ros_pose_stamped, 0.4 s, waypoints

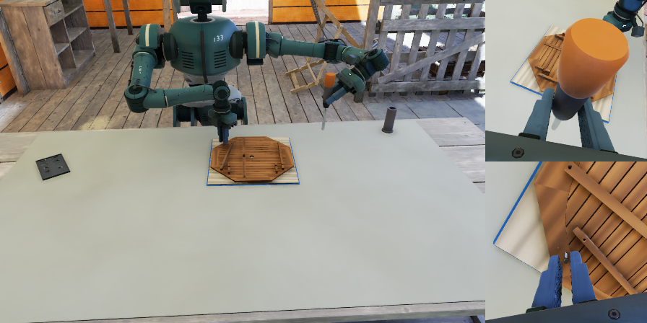R 325 67 47, 0 0 -100, 68 74 0, 12. L 406 442 246, 13 -79 -60, -99 -17 1, 29. Base. Camera 1610 95 793, -83 3 -55, 5 100 -1
right_pose: {position: {x: 0.3245, y: 0.0671, z: 0.0470}, orientation: {x: -0.362, y: -0.932, z: -0.001, w: 0.000}}
right_gripper: {position: 0.0116}
left_pose: {position: {x: 0.4059, y: 0.4424, z: 0.2463}, orientation: {x: 0.684, y: -0.575, z: 0.341, w: 0.293}}
left_gripper: {position: 0.0291}
base: {forward: 0.0000, left: 0.0000, turn_left: 0.000}

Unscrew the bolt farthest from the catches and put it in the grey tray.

right_pose: {position: {x: 0.3244, y: 0.0671, z: 0.0469}, orientation: {x: -0.439, y: -0.898, z: 0.003, w: -0.001}}
right_gripper: {position: 0.0017}
left_pose: {position: {x: 0.4056, y: 0.4424, z: 0.2473}, orientation: {x: 0.684, y: -0.575, z: 0.341, w: 0.293}}
left_gripper: {position: 0.0001}
base: {forward: 0.0000, left: -0.0004, turn_left: 0.000}
